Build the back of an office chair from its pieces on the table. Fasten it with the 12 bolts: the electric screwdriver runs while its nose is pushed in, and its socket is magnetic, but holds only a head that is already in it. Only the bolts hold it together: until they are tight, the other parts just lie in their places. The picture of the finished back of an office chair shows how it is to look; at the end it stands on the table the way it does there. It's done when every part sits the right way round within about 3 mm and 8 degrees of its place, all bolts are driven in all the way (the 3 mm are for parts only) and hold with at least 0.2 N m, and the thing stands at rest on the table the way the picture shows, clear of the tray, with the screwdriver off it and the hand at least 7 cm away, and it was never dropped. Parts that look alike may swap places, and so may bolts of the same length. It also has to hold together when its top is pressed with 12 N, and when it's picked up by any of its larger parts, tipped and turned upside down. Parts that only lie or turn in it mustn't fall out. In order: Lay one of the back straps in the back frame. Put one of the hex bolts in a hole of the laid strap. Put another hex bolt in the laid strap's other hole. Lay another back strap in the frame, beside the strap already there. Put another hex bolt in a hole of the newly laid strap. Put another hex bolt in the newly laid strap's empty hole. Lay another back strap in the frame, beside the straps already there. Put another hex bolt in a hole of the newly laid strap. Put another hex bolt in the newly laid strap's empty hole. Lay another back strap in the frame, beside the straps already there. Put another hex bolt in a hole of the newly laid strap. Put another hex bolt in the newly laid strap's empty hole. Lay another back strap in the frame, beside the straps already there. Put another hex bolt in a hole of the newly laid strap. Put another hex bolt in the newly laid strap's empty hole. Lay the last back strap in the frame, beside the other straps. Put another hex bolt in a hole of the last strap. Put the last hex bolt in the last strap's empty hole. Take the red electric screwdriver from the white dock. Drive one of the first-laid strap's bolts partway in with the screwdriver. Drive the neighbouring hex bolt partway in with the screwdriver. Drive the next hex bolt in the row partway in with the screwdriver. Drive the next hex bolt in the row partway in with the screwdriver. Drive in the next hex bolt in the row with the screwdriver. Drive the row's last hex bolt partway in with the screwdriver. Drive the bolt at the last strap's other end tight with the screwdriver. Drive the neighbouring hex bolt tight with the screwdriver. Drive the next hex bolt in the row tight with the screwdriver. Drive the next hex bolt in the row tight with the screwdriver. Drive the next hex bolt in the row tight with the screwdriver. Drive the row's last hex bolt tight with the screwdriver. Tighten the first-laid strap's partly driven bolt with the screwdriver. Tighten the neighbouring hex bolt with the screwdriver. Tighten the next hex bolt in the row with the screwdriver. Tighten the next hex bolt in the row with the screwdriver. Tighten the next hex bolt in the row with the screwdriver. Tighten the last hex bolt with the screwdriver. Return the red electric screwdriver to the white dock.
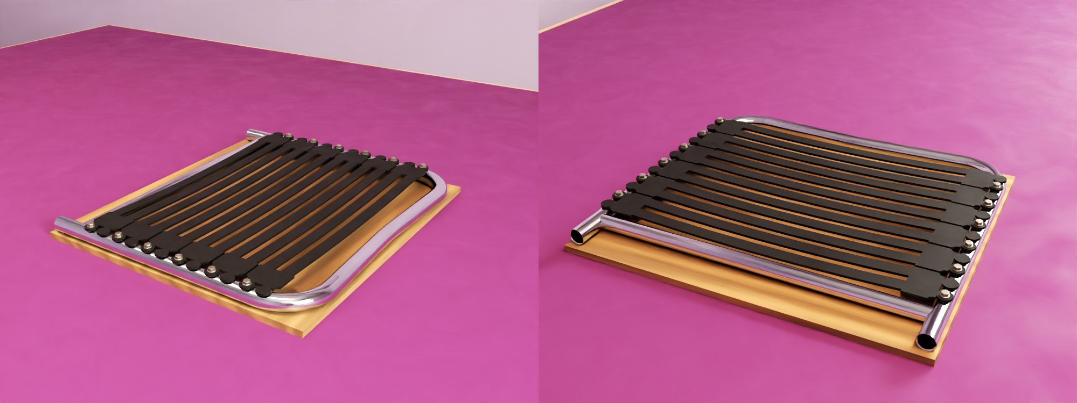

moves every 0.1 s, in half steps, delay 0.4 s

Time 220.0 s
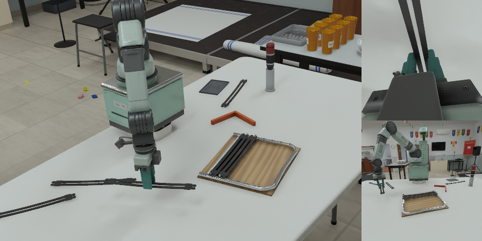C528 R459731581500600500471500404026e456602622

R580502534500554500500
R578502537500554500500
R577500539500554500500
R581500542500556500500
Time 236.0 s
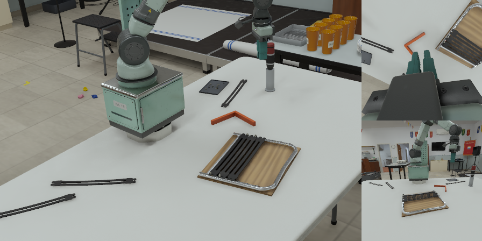C528 R567678703500600499529499404010e497579704

R492498568500442500500
R488500567502444500500
R486502567504444499500e498500516
R484500566504444499500
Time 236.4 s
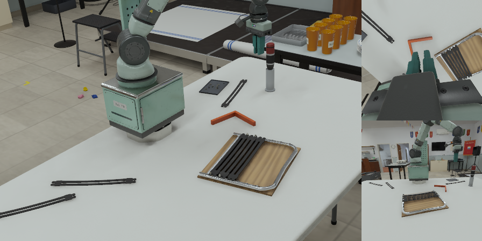C528 R566678716500600500561500421010e496579705

R482500566508444497500
R483500564512446498500
R481500562514448498500
R477500565518446501500
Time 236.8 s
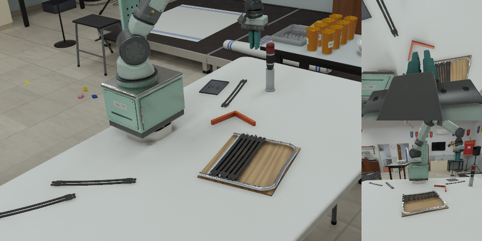C528 R564678730500600501588500453010e496579708

R475506563520446501500
R473512563520448503500
R469518562520450505500
R469524560519450507500
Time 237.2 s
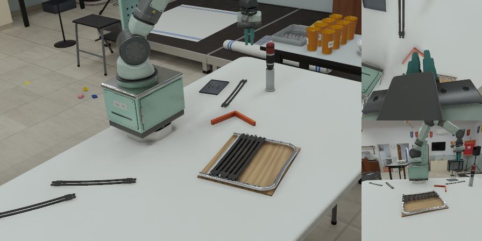C528 R560678744500600509600501491010e496579709

R467536558519448509500
R466548556519448509500
R464558553519450511500
R462566551516452512500
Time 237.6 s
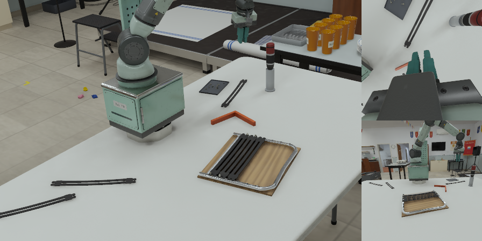C528 R554681759490597523594501534010e502583706

R461576547512452514500e557572526
R461582545512454514500
R460586543510456514500
R460586539508458513500
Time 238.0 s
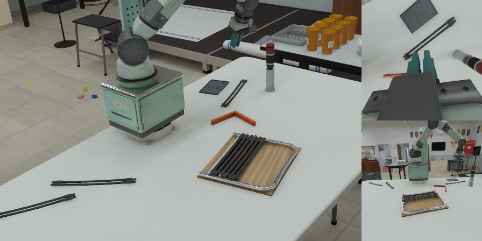C528 R546692771473592528574501567010e514595707

R463588535506460513500
R465590531506462515500
R465590529506464513500
R466590527504466513500
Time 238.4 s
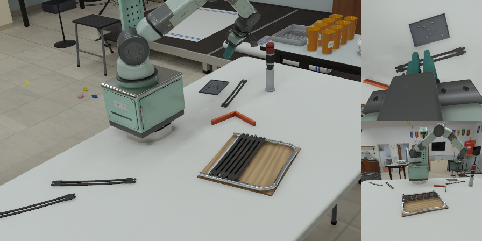C528 R539707779457587524551501586010e523608713

R473578520503474510500
R480566515503480507500
R488548510501488504500
R495534507500492502500
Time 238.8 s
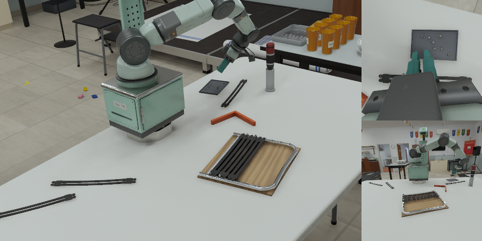C528 R531726786442581513524501597010e530630723

R500520502
R500512500
R502504500
hold
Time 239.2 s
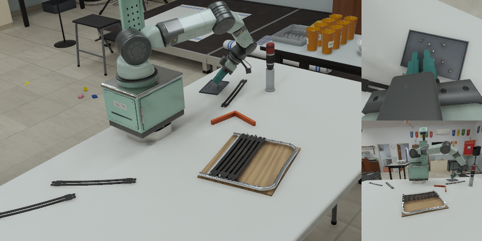C528 R526740789436577505508500600010e530646731

hold
hold
hold
hold
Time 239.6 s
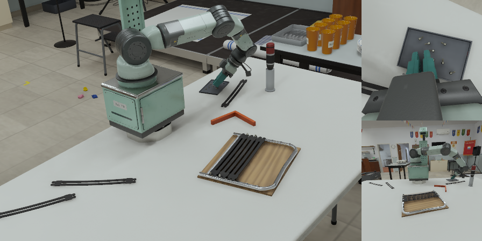C528 R526743790436577504507500600010e530649732

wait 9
R500502500
R500508500
R502516500
R502518500
R500512500
hold
hold
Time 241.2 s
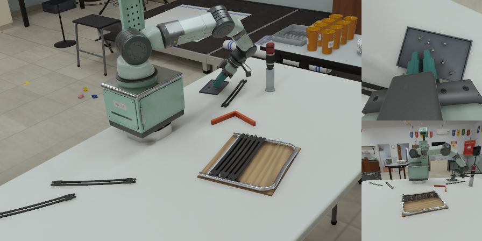C528 R527745790436577504507501600010e530650733

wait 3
R500502500
R500504500
hold
hold
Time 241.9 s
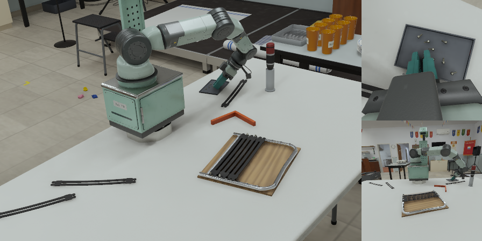C528 R527746790436577504507501600010e530651733

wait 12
R500502500500500500496
hold
hold
hold
hold
R500502500500500500497
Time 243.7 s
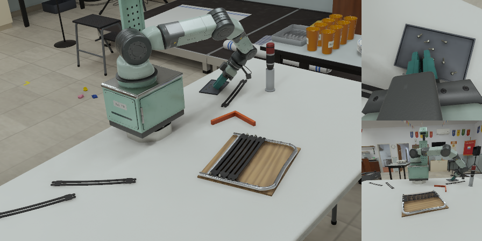C528 R527747790436577504507500600010e530652733

hold
hold
hold
hold
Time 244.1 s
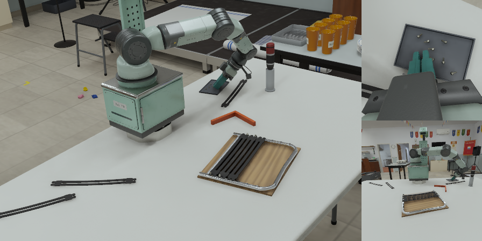C528 R527747790436576504507500600006e530652733

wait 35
R500498498
R500492498500502498500
R503484494501506496500
R506476487499514496500
R510474473497524492500
R514476460496534487500
R518478446494544485500
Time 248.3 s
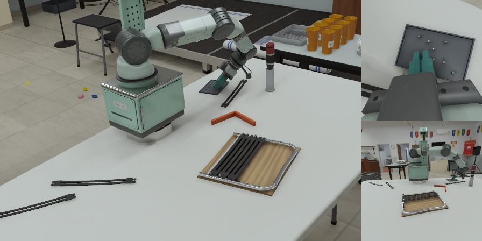C528 R527745789437577505509500600006e530649731

R523482439492550483500
R523486435491552480500
R524490433489554480500
R522490430488556484500
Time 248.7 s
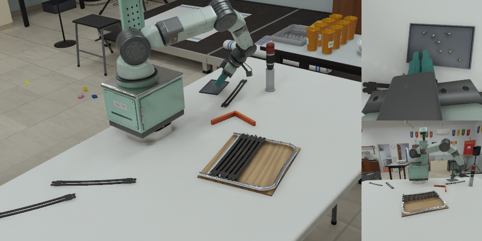C528 R529740781446583517532501595006e532635720

R520490428486554486500
R520492428484552486500
R519492424482554487500
R517494424481554489500
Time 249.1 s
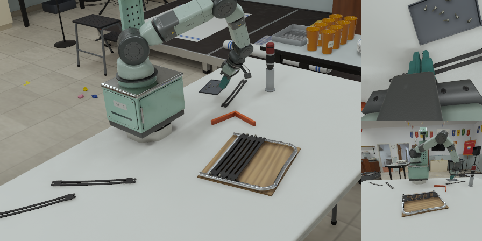C528 R534738767467590528567501575006e529619709

R517496426481552491500
R515498425481552493500
R513498423479554495500
R509500421478554499500
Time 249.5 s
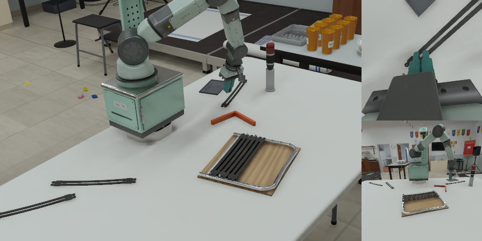C528 R538736751487596526590501543006e524607706

R507500422480554499500
R505500422482554501500
R505500422484554502500
R501500419488556502500
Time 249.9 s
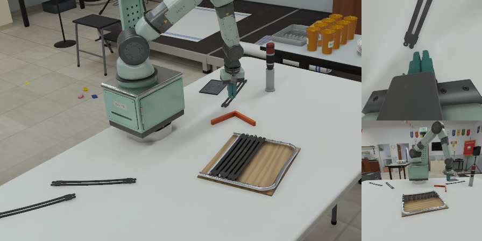C528 R541736737498599516600501509006e520602709

R499498419492556503500
R500498417496556501500
R498500417498558502500
R496500417498558502500
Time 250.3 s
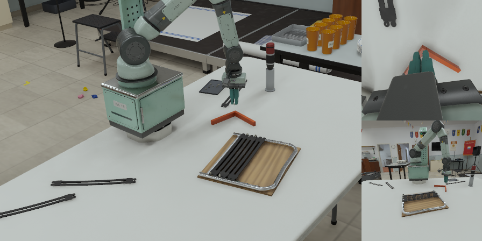C528 R542736720501600504595501469006e517599713

R497498419498558502500e503498462
R498498417498558500500
R497502419500556500500
R494506416500558500500
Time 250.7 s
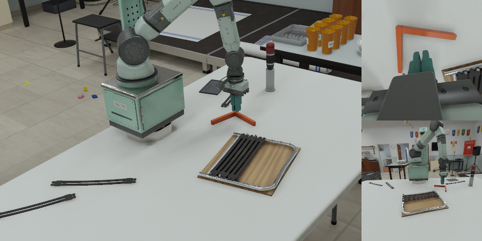C528 R542735703500600501574500433006e518599706

R492504416500558500500
R490502416500558500500
R492500418500558502500e501506464
R489500420499558504500
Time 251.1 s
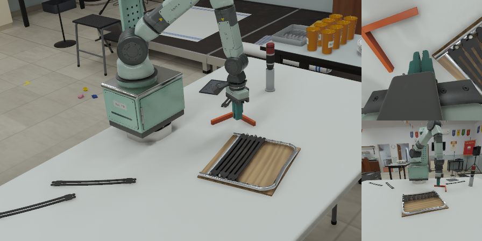C528 R541736686500600500540500408006e518599696

R488500417499558504500
R485500421501556506500
R484500425503556508500
R482500427507556511500e513526478
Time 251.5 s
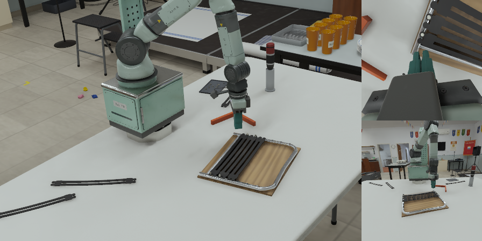C528 R539736666498600500492500400006e519601685

R478498426508556513500
R480498426510556514500
R482500431512554514500
R480502430514554512500
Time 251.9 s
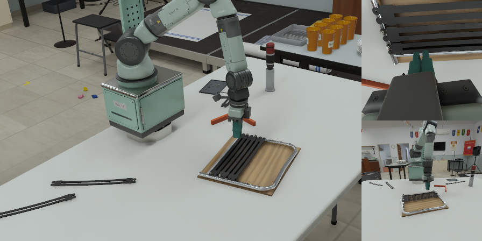C528 R535736650493600504453501412006e520604679

R479504432514554512500
R481504433517554510500
R481504433517554508500
R481504435518554505500e482544427
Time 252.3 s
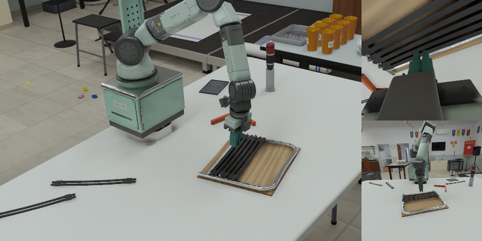C528 R531736635487598517422501438006e522612669

R481504435520556503500
R483504435520556503500
R481506435518554501500
R480506439518554499500
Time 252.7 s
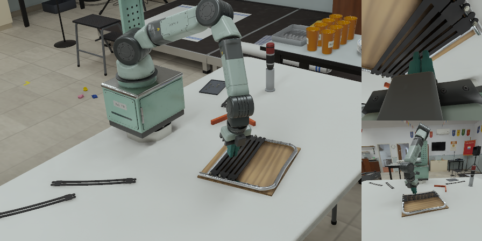C528 R528736622490594531405500469006e521619658

R482508439519554497500
R484508441517550494500
R484512445515544494500
R488512458511534495500
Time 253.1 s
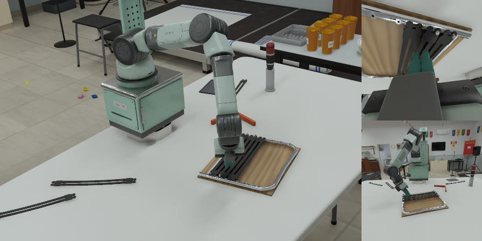C528 R524737608505589546400500509006e515628642

R492514473508524497500
R498512486504514499500
R499510494
hold
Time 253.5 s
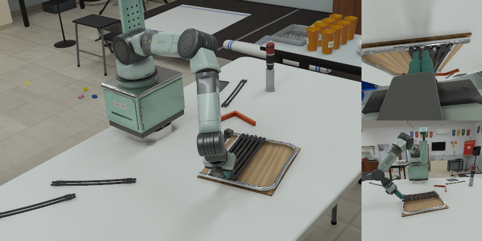C528 R520739597524583551409500542006e504635628

R500502500
hold
hold
hold
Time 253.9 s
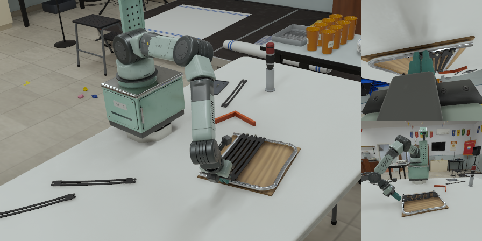C528 R520742594529581551414499550006e500639624

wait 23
R503504507
R510508514
R514510516
hold
R501502504
hold
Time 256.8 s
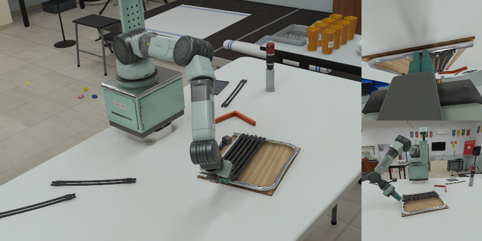C528 R520742595529581551413499550006e501639625

hold
hold
hold
hold
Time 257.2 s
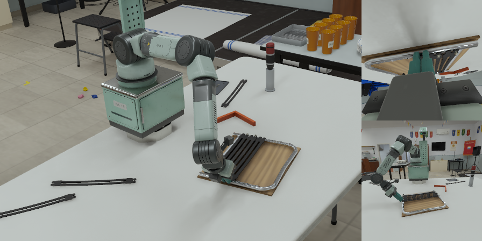C528 R522743597529581551413499550006e502639625

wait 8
R500504500
R500506500
R500506500
hold
hold
hold
hold
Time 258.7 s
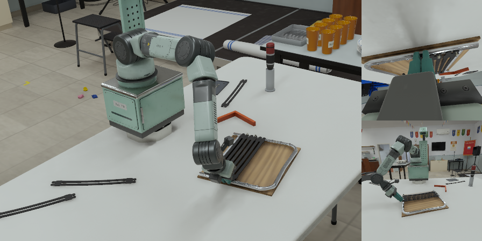C528 R522744597529581551413499550006e502640625

hold
hold
hold
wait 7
R498500500
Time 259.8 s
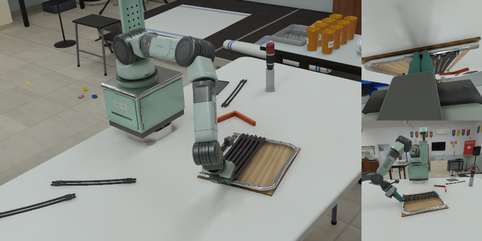C528 R522744597529581551413499550006e501640625

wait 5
R500500500500500500505
hold
hold
hold
hold
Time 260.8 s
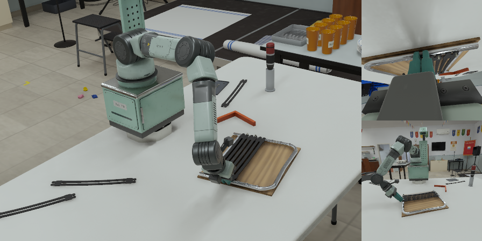C528 R521744597529581551413499550006e501640625

hold
hold
hold
hold
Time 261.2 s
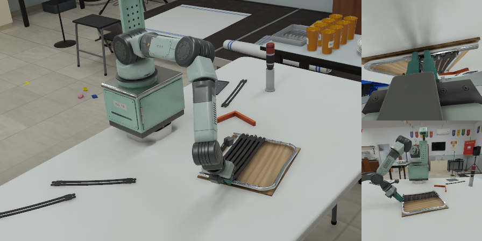C528 R521744597529581551413499550011e501640625

hold
hold
hold
hold
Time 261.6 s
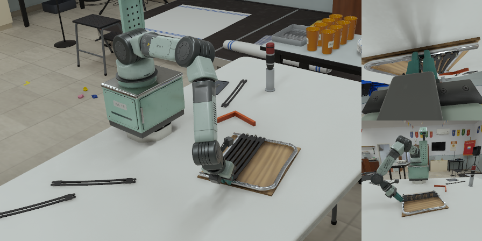C528 R521744597529581551413499550011e501640625

hold
hold
hold
hold
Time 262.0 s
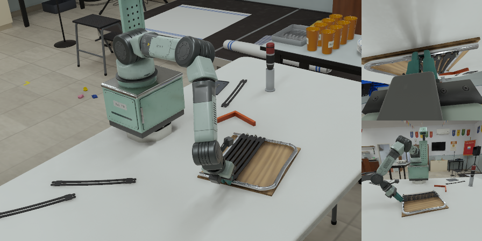C528 R521744597529581551413499550011e501640625

hold
hold
hold
hold
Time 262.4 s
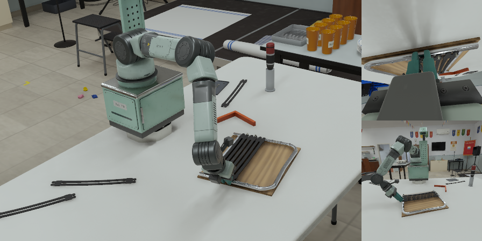C528 R521744597529581551413499550011e501640625

hold
hold
hold
hold
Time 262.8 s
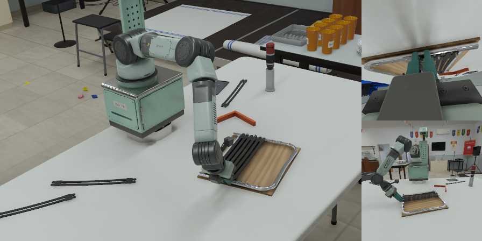C528 R521744597529581551413499550011e501640625

hold
hold
hold
hold
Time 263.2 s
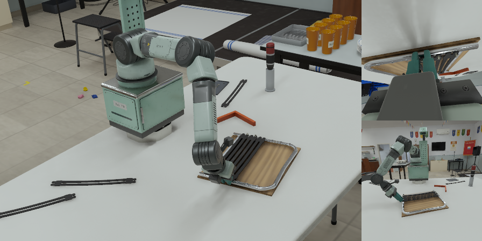C528 R521744597529581551413499550011e501640625

hold
hold
hold
hold
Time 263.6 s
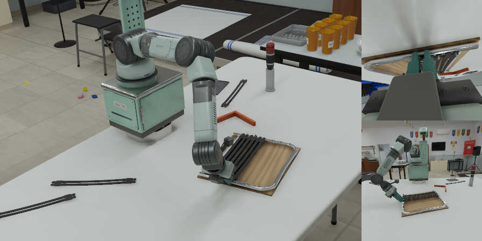C528 R521744597529581551413499550011e501640625

hold
hold
hold
hold
